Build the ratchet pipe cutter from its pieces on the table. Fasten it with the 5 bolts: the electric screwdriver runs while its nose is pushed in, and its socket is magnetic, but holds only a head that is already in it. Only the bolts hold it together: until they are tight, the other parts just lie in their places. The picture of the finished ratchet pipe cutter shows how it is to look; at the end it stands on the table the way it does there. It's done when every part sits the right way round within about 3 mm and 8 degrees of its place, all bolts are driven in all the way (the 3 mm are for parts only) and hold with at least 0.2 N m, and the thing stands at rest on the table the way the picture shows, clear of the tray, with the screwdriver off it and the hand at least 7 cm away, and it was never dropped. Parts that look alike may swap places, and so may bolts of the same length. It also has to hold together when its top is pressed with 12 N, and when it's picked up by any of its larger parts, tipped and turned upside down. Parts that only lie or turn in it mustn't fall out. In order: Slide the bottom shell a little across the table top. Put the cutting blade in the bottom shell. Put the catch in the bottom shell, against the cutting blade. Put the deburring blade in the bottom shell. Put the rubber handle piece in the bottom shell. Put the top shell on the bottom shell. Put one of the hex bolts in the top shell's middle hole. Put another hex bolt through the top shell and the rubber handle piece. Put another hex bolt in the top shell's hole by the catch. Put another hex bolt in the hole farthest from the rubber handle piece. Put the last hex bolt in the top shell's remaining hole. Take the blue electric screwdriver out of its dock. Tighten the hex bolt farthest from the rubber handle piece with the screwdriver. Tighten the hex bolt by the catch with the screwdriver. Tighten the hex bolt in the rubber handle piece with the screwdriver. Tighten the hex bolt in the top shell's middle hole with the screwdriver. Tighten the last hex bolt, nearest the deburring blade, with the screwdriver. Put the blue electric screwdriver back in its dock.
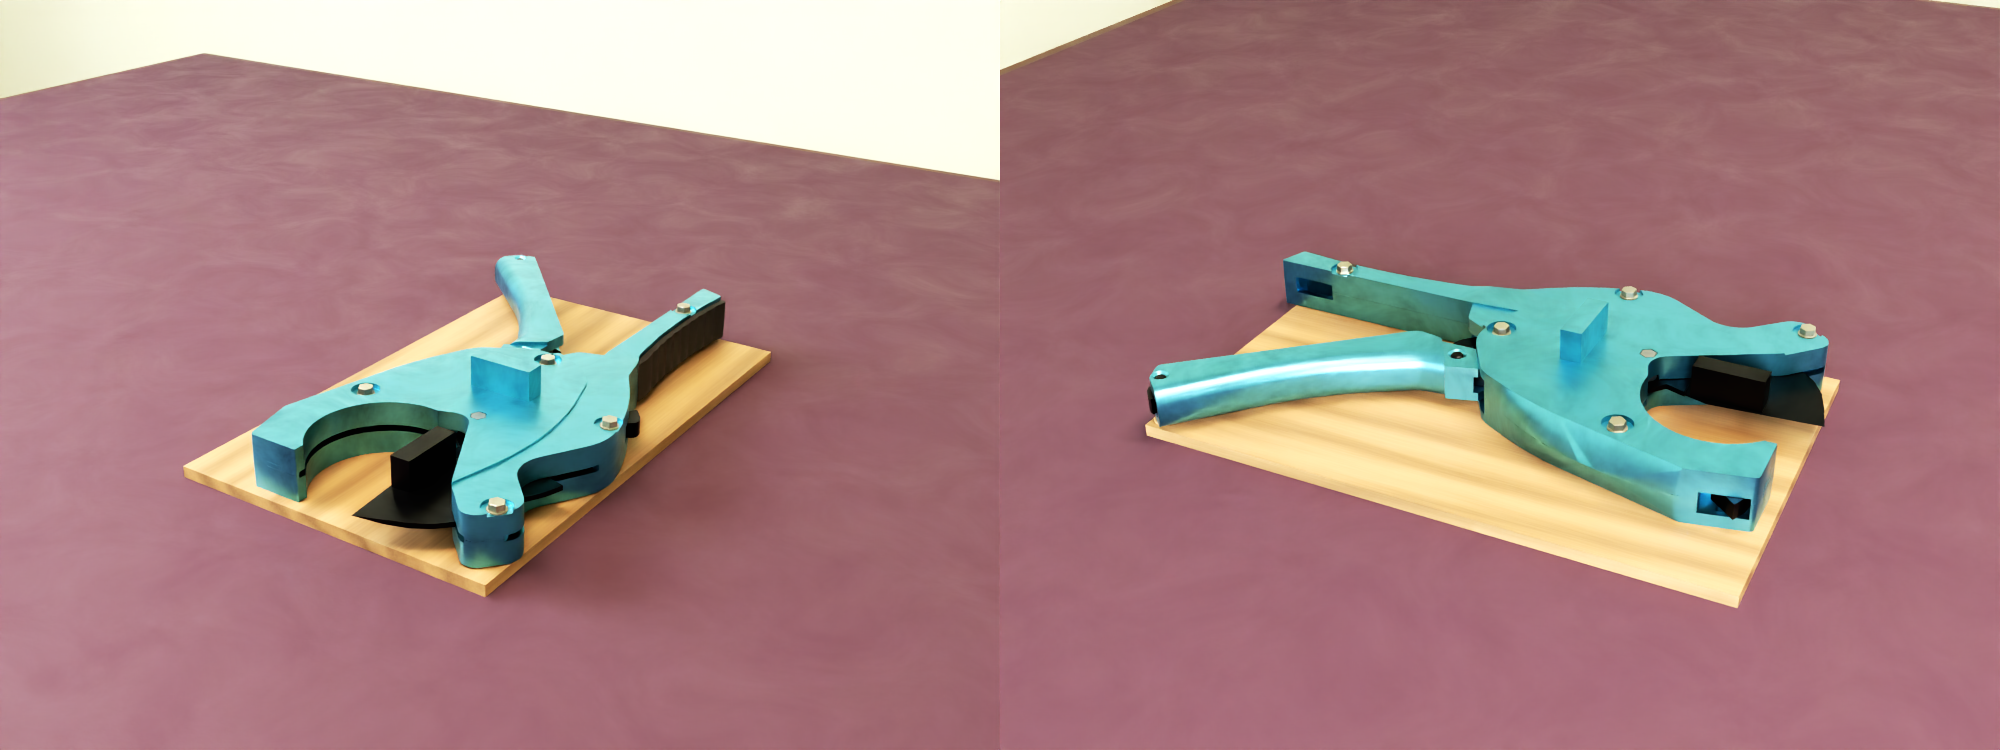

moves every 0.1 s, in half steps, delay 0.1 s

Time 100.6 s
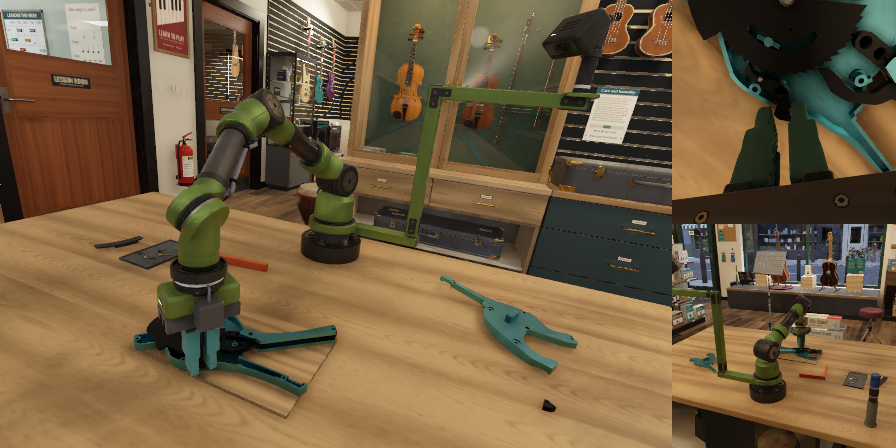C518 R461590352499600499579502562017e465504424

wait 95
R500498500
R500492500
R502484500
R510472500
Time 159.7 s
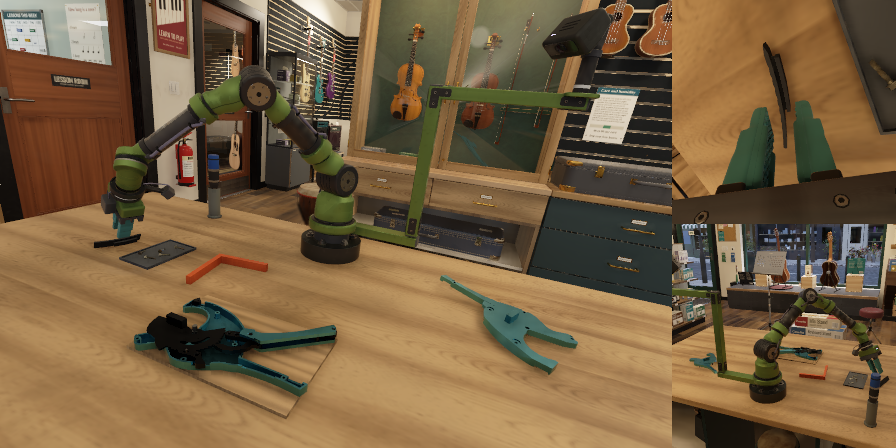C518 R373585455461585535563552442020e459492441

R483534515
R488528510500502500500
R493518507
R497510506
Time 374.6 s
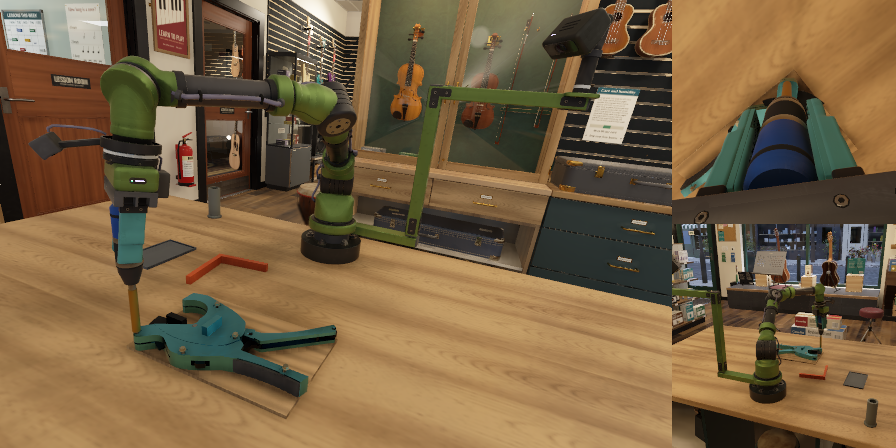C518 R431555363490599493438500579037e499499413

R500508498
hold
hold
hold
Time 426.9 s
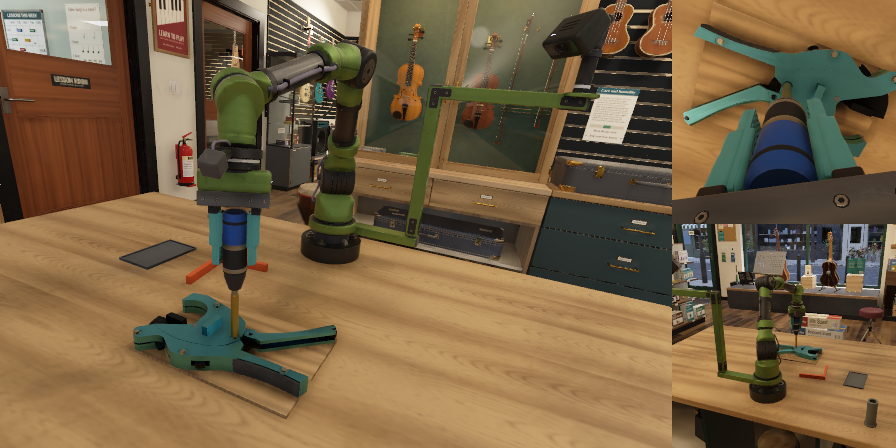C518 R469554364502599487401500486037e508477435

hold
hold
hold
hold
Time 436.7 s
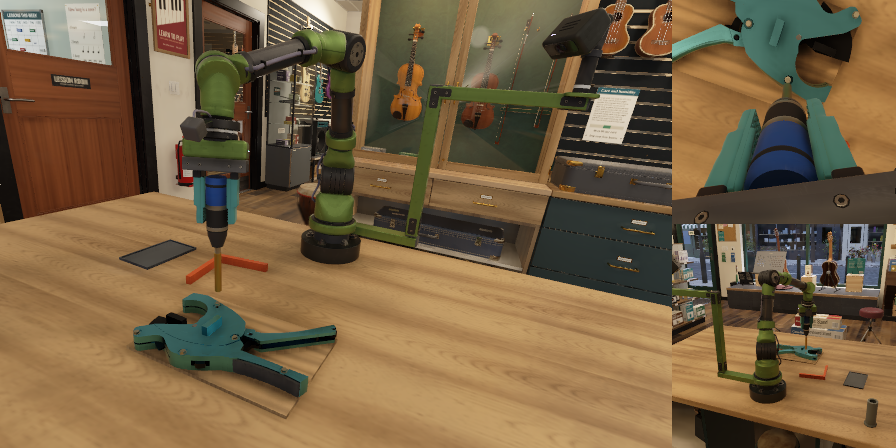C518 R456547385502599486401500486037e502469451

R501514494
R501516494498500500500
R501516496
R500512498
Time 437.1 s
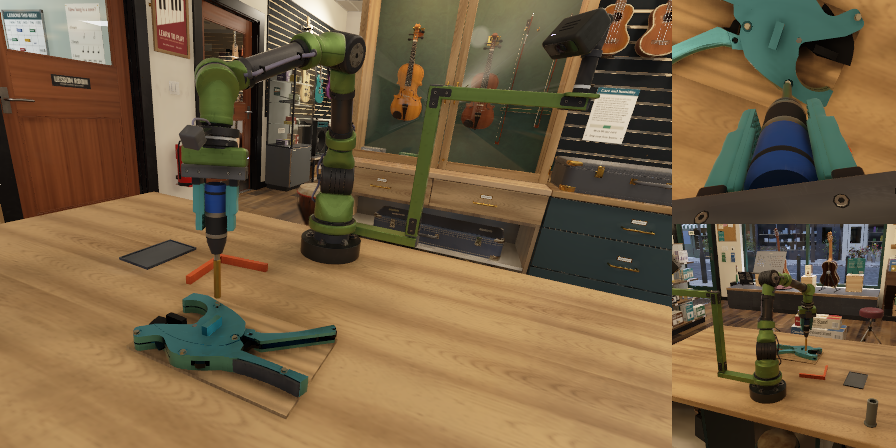C518 R456550384503599486401501486037e502470449

R502508498
R500504500
R500504500
hold
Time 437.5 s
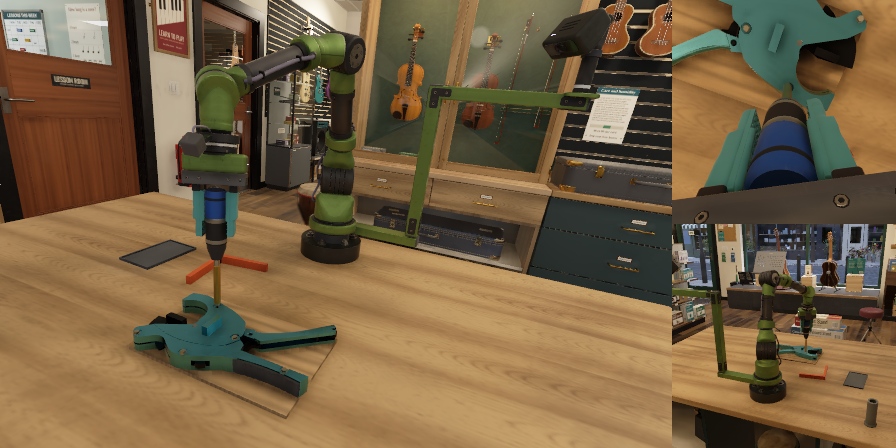C518 R456552384503599486401500486037e502470448

hold
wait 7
R502506502
R500506502
R500506502
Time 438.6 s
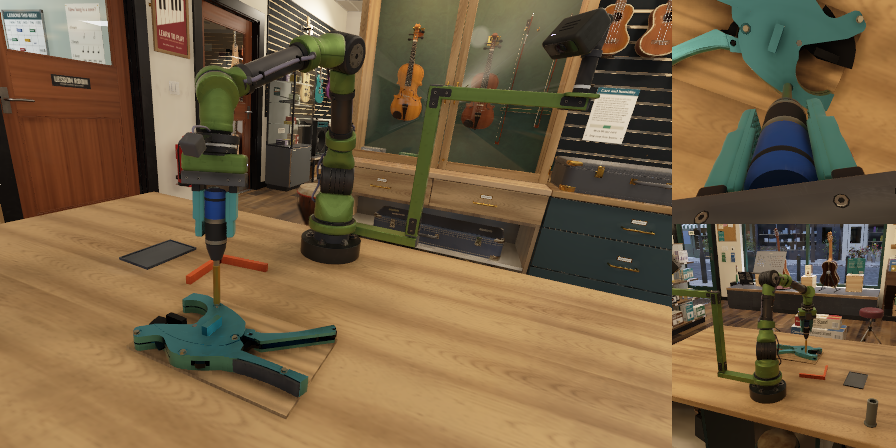C518 R456553384502599485401500486037e502470448

R500506502
hold
R500506502
hold
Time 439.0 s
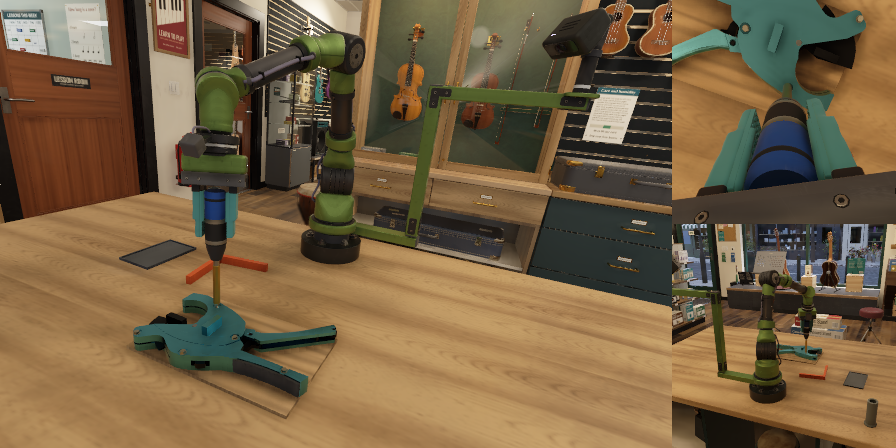C518 R456553384502599485401500486037e502470448

R500508502
hold
hold
R502504500
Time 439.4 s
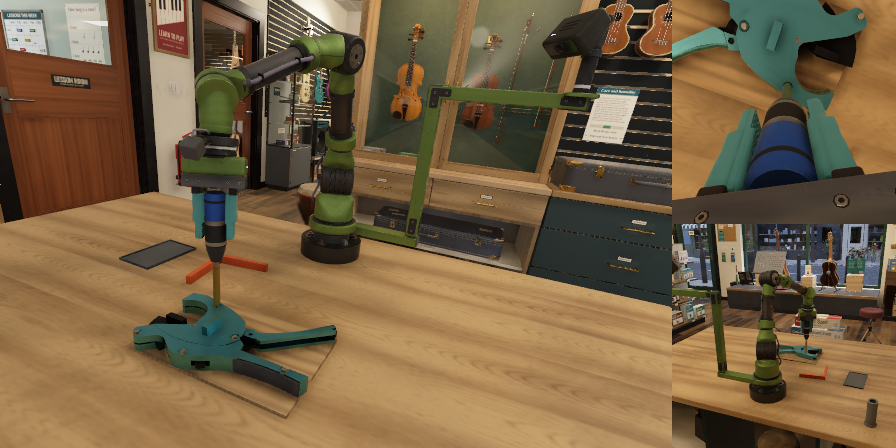C518 R456553384502599486401500486037e502470448

R502506500
hold
hold
R500506500
hold
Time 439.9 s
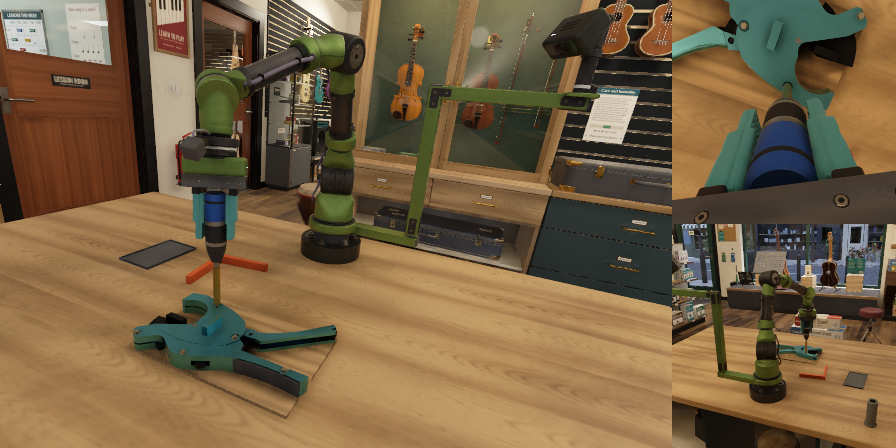C518 R456554384502599486401500486037e502470448

hold
R502506498
hold
hold
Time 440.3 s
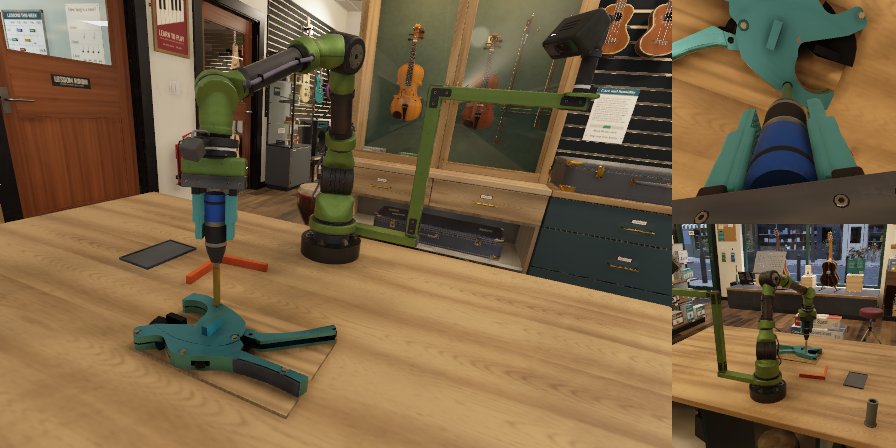C518 R456554384502599486401500486037e502470448

hold
R500506500
hold
hold
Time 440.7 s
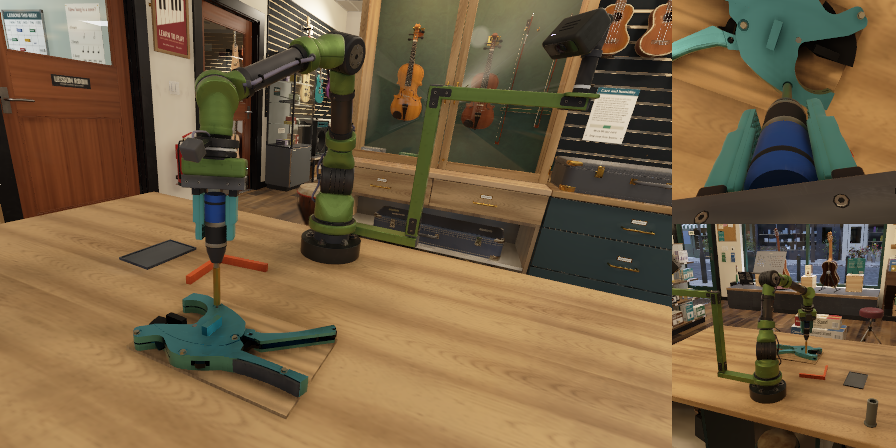C518 R456554384503599486401501486037e502470447

R502506498
hold
hold
hold
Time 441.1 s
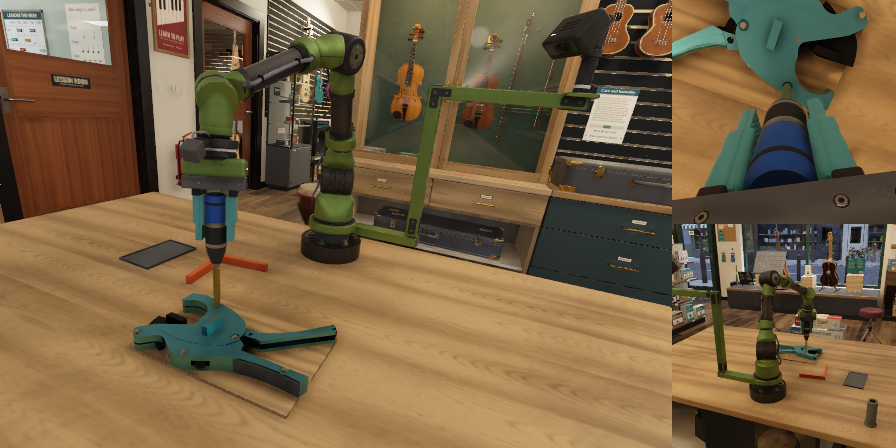C518 R456554384502599486401500486037e502470447

R500506500
hold
hold
R502506498
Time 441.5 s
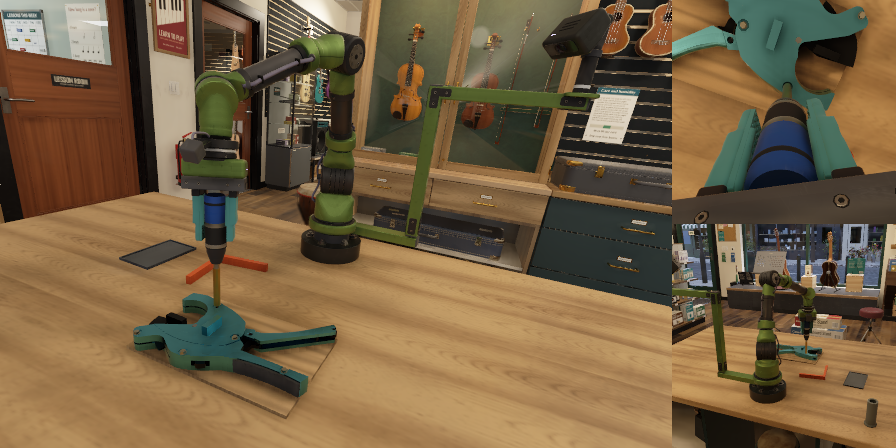C518 R456555384503599486401501486037e502470447

hold
hold
hold
hold
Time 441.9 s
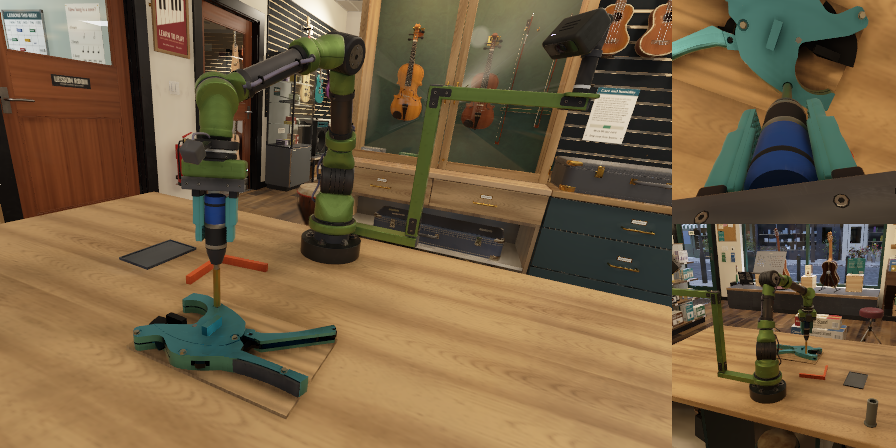C518 R456555384502599486401500486037e502470447

R500506500
hold
hold
R502506498
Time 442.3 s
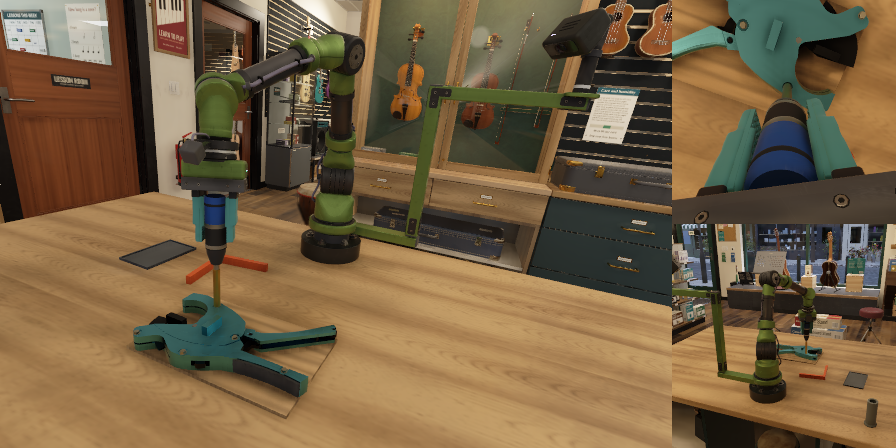C518 R456555384503599486401501486037e502470447

hold
hold
hold
R500506500
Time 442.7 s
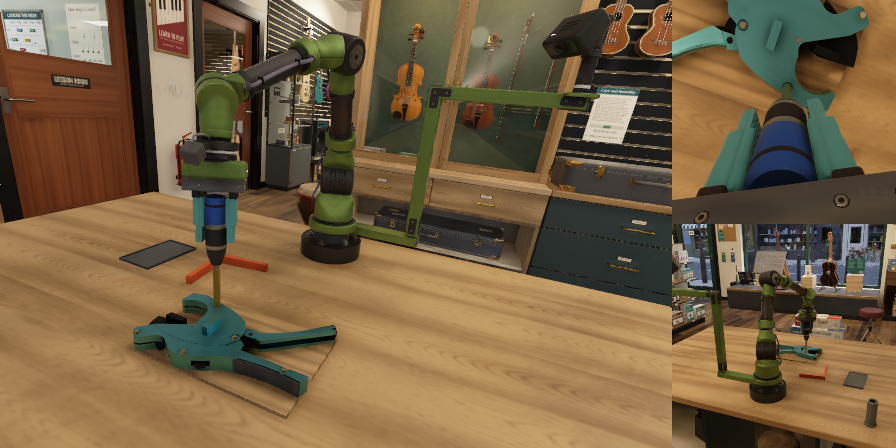C518 R456555384502599486401500486037e502470447

hold
hold
R502506498
hold
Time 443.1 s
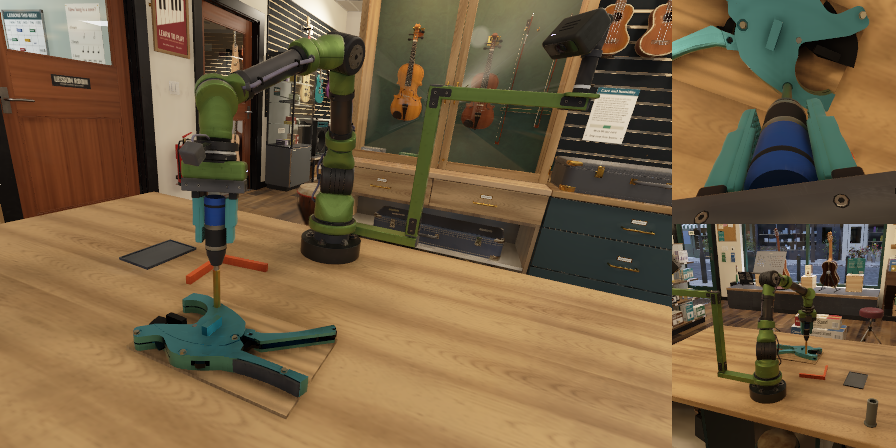C518 R456555384503599486401501486037e502470447

hold
hold
R500506500
hold
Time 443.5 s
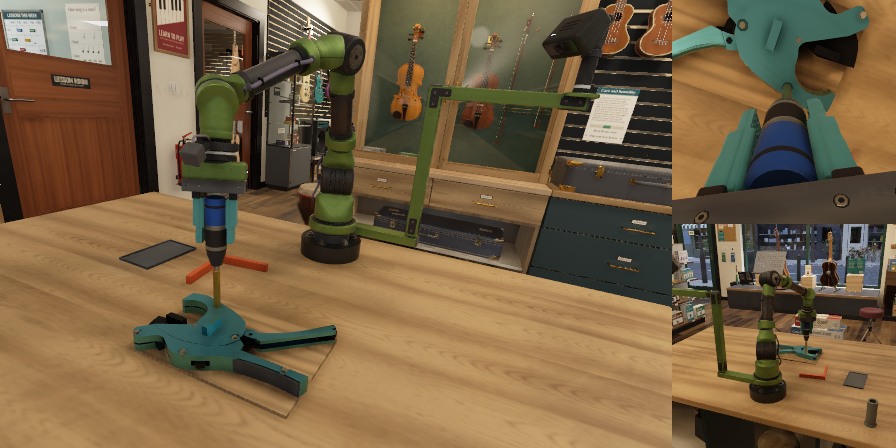C518 R456555384502599486401500486037e502470447

R500506500
hold
hold
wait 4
Re487498508
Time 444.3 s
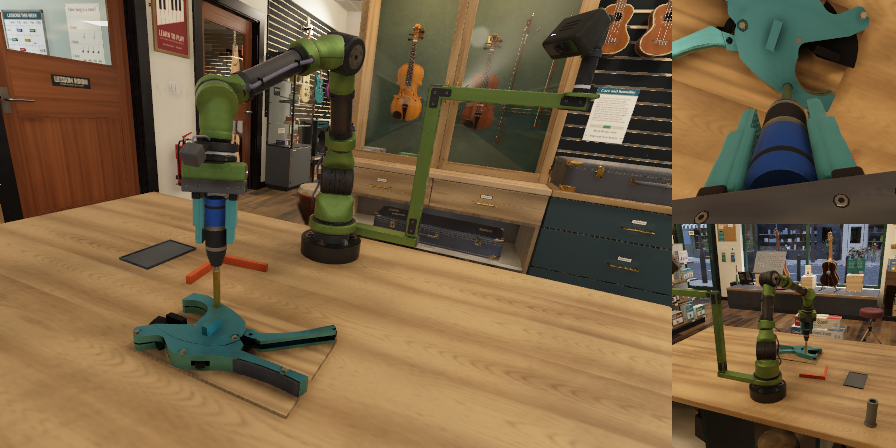C518 R456556384502599486401500486037e502470447

hold
hold
hold
hold
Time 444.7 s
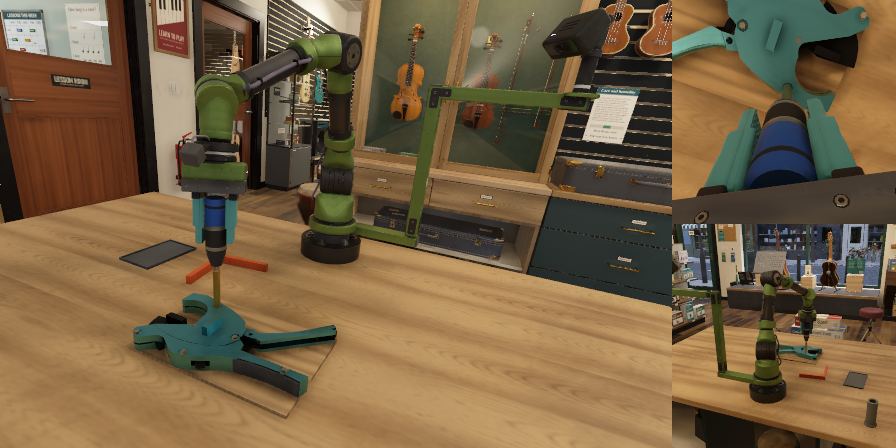C518 R456556384502599486401500486037e500470448

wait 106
R502502500
R502498500
R502492500
R500484500
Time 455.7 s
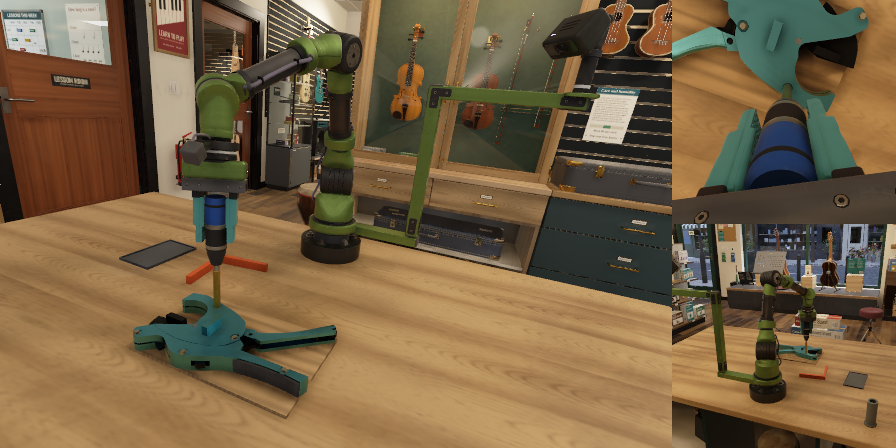C518 R456555384502599486401500486037e501470449

R500470500
R500456500
R497448506500504500500
R493444515502508500500
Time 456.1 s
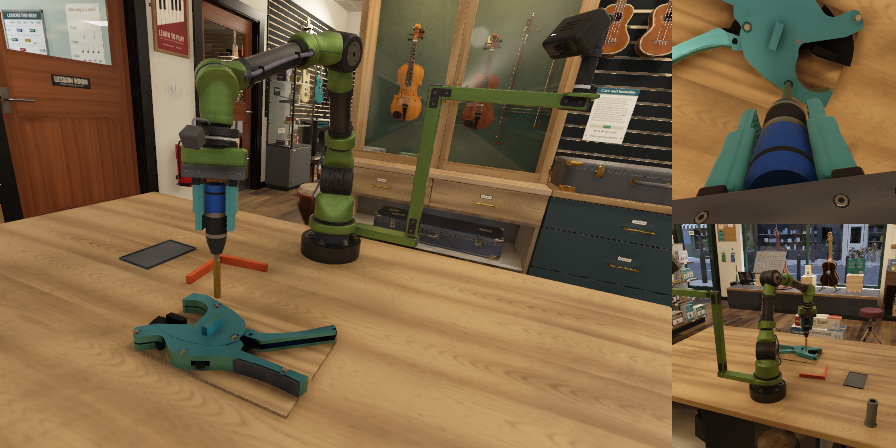C518 R456549384503599486401501486037e501469450

R488450535502518498500
R483460556503528496500
R475472579505538497500
R468480592507544497500
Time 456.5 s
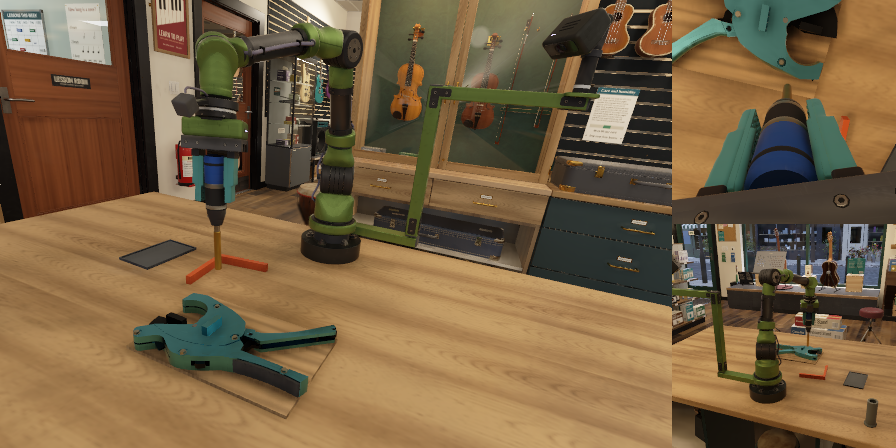C518 R453539393502599487400502502037e501467458

R467486598507548497500
R467488600505550497500
R467488600505550497500
R467488600507550497500
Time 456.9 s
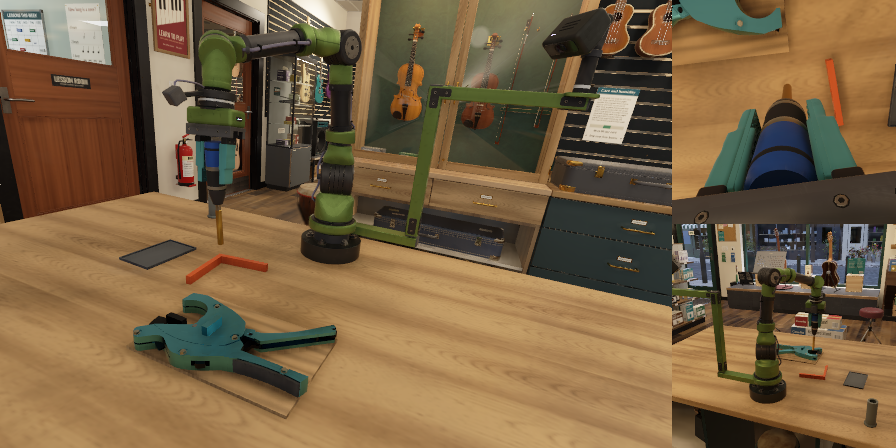C518 R446536414500599490407504537037e501464471

R467490598506550499500
R465490598506550499500
R463490597504550499500
R463492597504550501500
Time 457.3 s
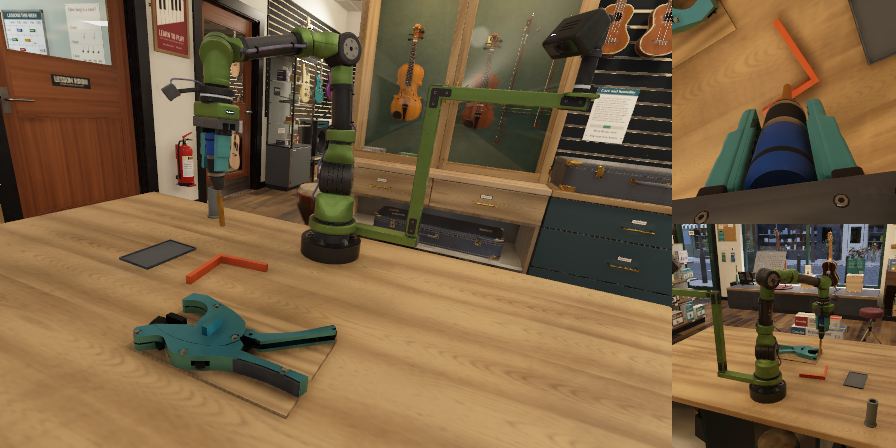C518 R437534438498600494430503571037e502464485

R465492598504550501500
R465492600506550501500
R465490600504548501500
R465492598504548501500
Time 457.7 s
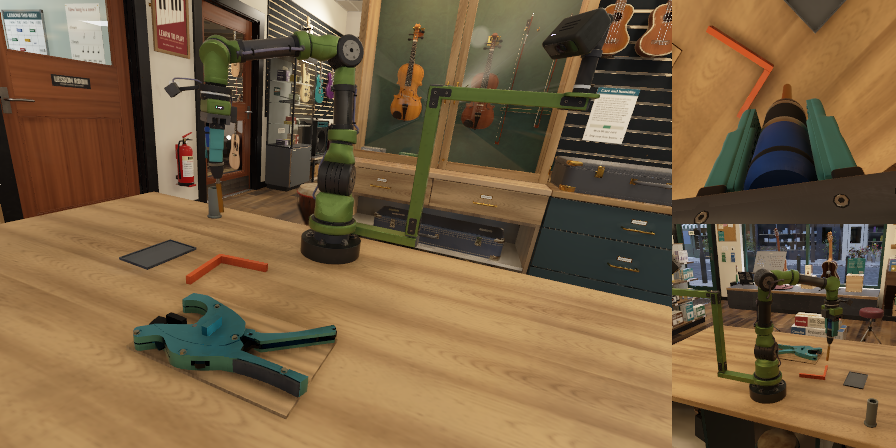C518 R431533456496600498456501590037e504465488

R465492598504550503500
R467494598504550503500
R467494598504548503500
R465492598504548503500
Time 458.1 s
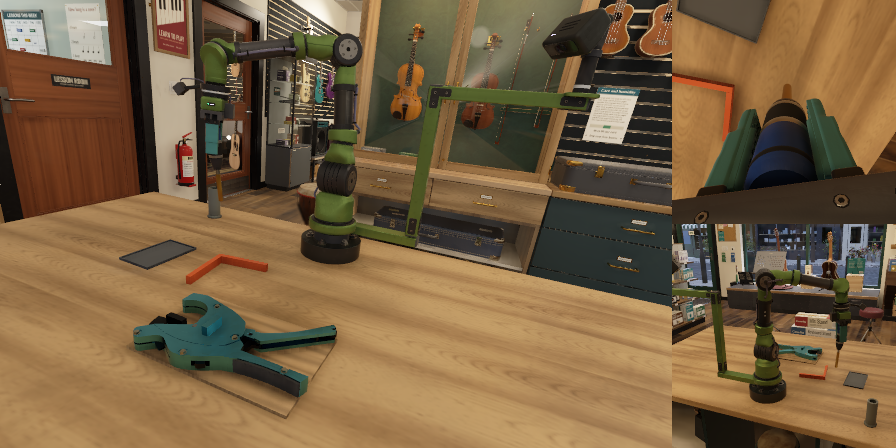C518 R423532480495600501495498600037e503464485

R467492598503550505500
R467494598503550505500
R465498598503548505500e432512422
R465498600503548505500
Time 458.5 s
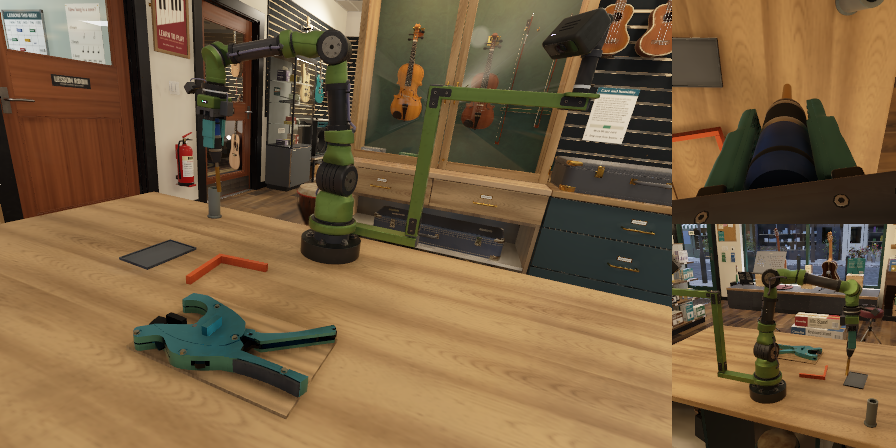C518 R417531498494600505527497596037e497464477

R465496600503548507500
R467498598501548506500
R468500594501548506500
R469506588503546507500
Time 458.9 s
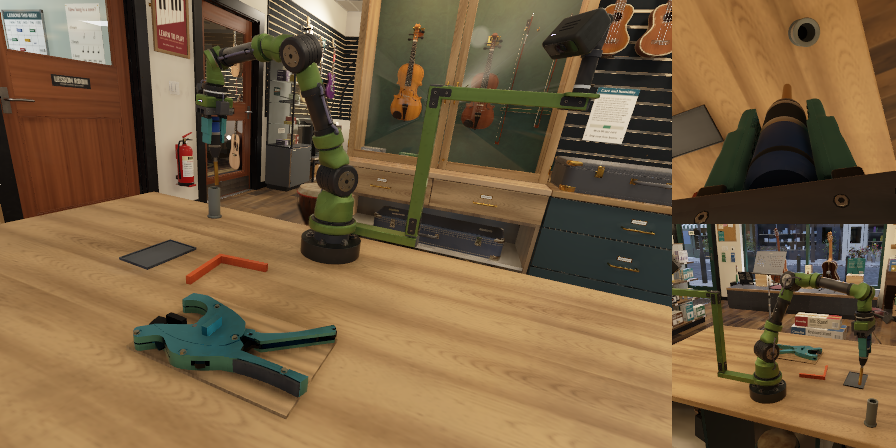C518 R410531519492599508559498580037e478470466

R472514572501538506500
R479524553501526504500
R489536531502516502500
R494546513
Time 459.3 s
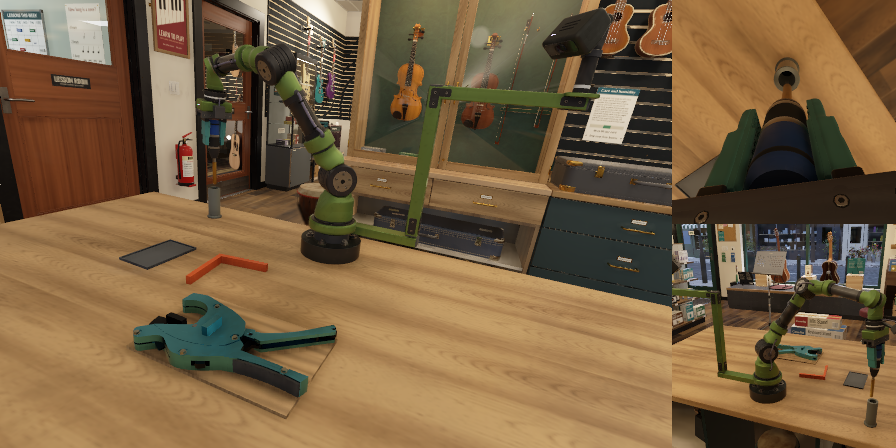C518 R405535534491599511578500563037e464477470

R498554502500502502500
R500558500
R500558498
R500556500
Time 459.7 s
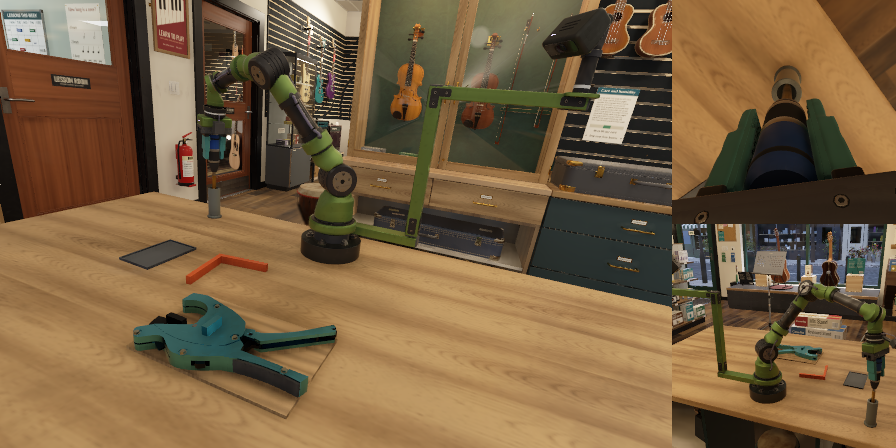C518 R404547535491599511579500562037e460479469

R500552498
R500542498
R500530498
R500520500
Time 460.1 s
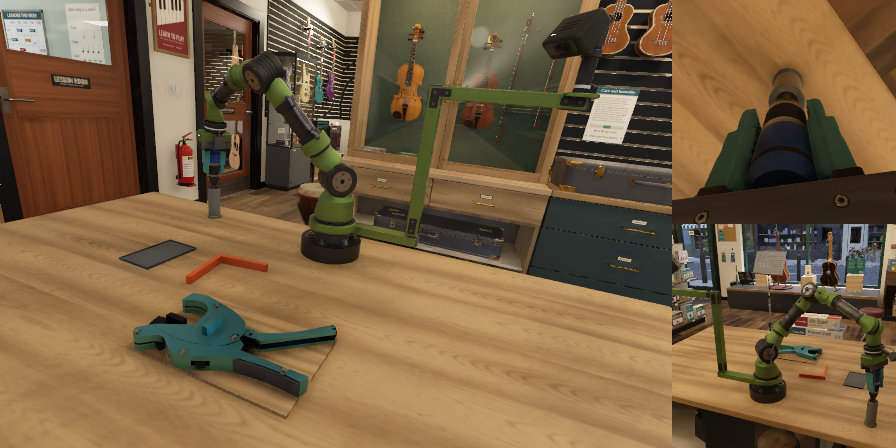C518 R404557535491599511579500562037e457482468

R500514500
R500510500
R500506500
R500504500
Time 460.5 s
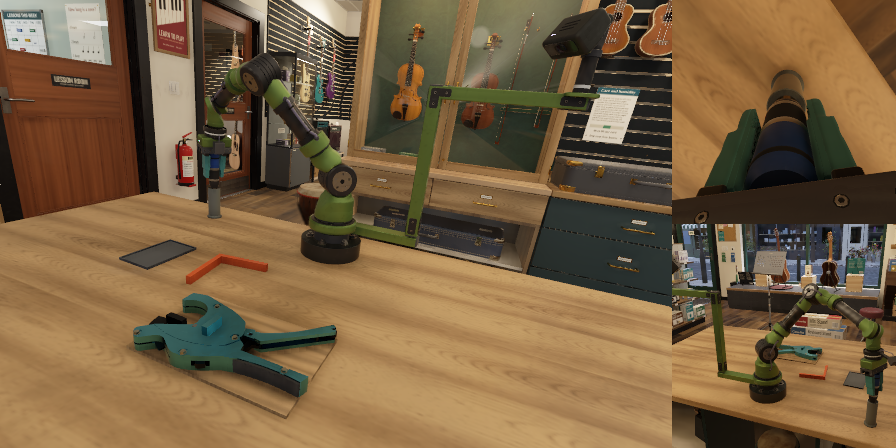C518 R404561535491599511579500562037e455483468

hold
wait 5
R500500498498500500521
hold
hold
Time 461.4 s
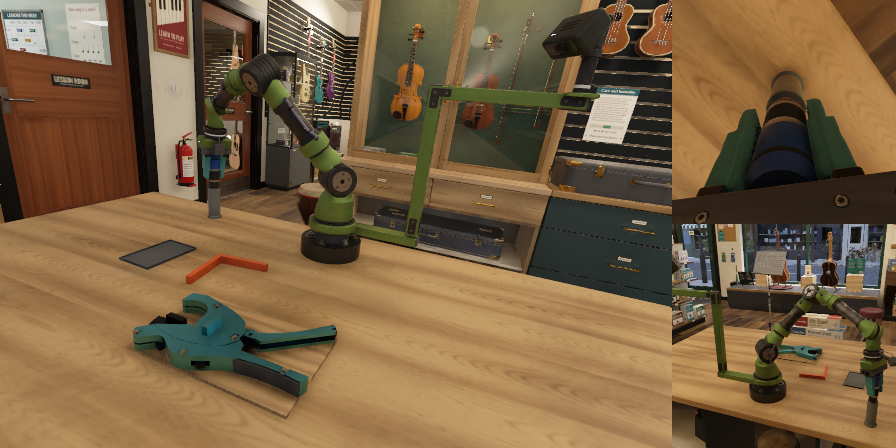C518 R404561535490599511579500562037e455483468

hold
hold
hold
hold
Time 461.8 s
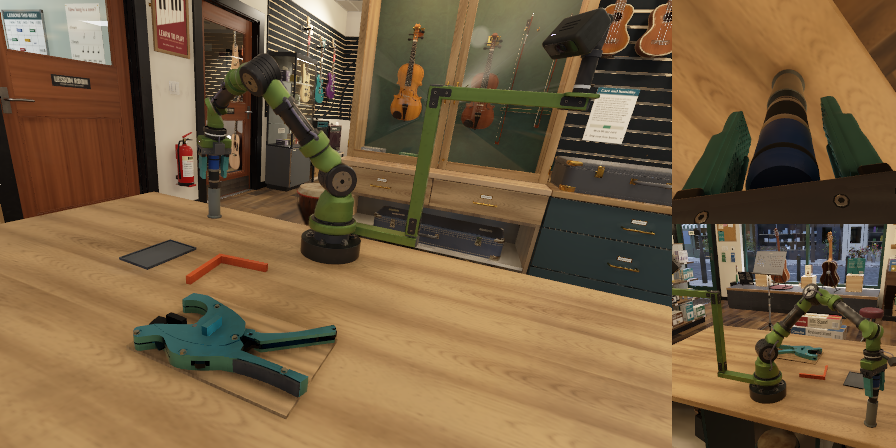C518 R404561534491599511579501562058e455483468

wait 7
R500496500
R502490498
R502476498
R503462496
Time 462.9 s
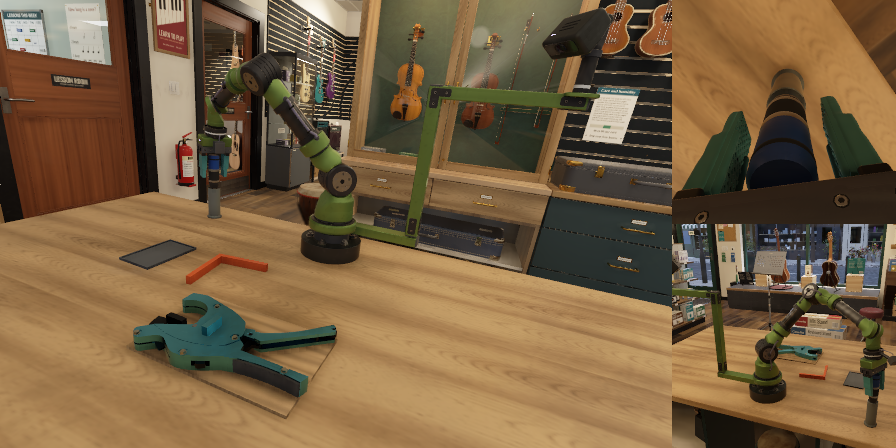C518 R405560534491599511579501562058e456483468

R505448495e524480500
R505436493
R505434493
R505442495
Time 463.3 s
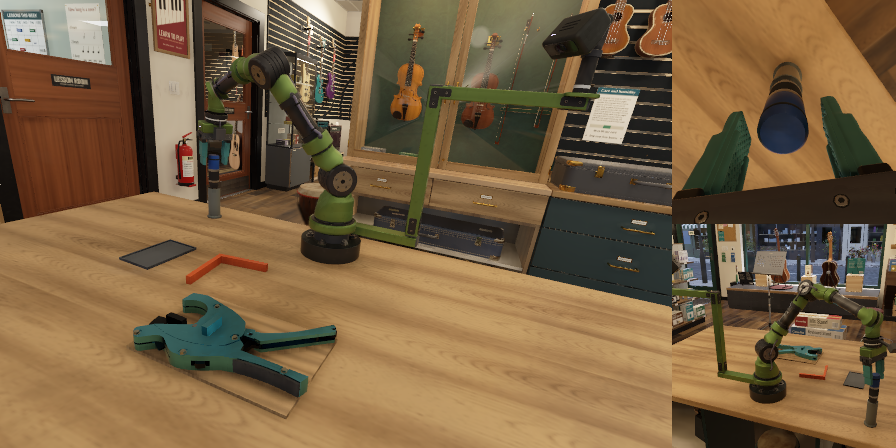C518 R405548533490599511579501562058e460479468

R505456497
R505470497
R502482498
hold
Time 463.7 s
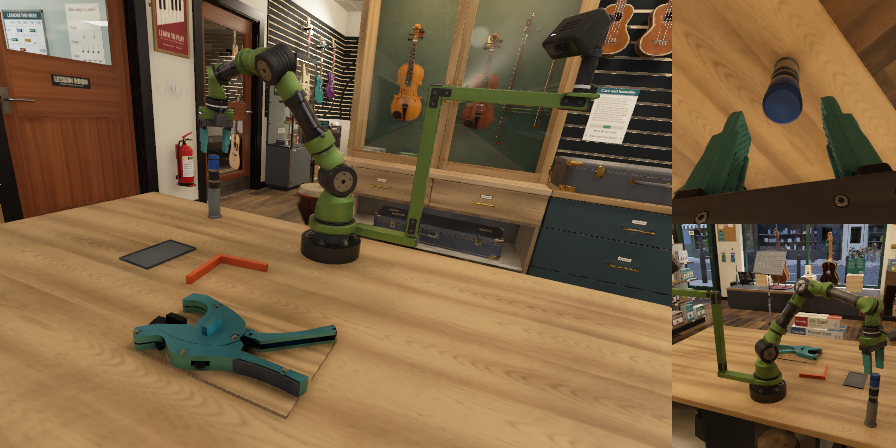C518 R406539532490599511579501562058e464477468

hold
hold
hold
hold
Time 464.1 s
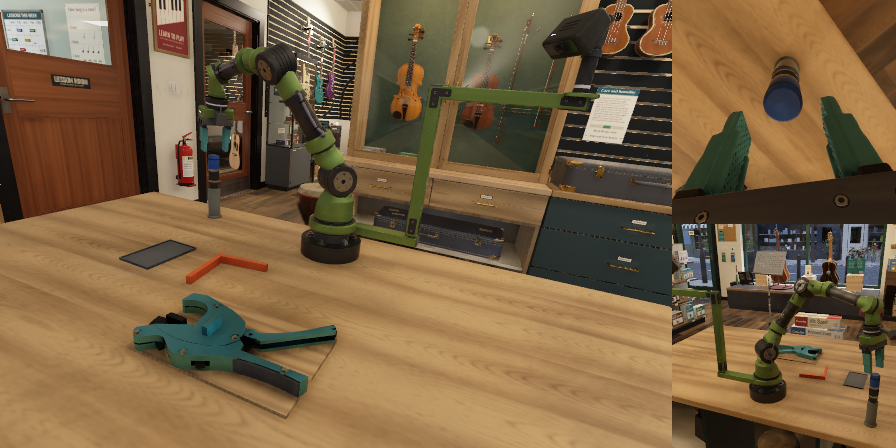C518 R406539532491599511579501562058e464477468

hold
hold
hold
hold
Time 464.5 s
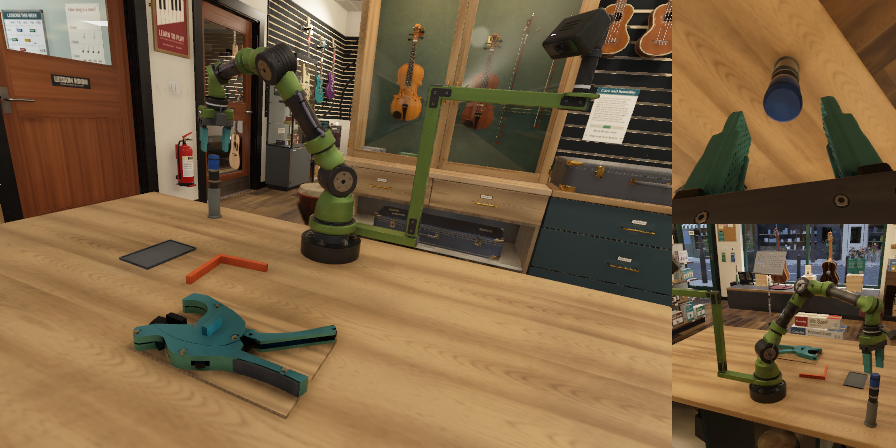C518 R406539532491599511579501562058e464477468

done
